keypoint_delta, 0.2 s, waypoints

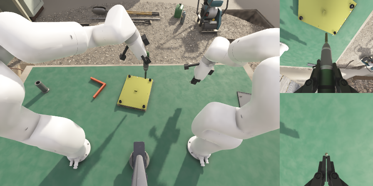R 346 676 533, -18 98 -11, 21 15 97, 2. L 32 496 543, 45 89 9, -20 0 98, 29. Camera 795, 0 84 55, 100 0 0

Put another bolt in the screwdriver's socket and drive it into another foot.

R482501506502501503491498495 L500499500506500471494500528
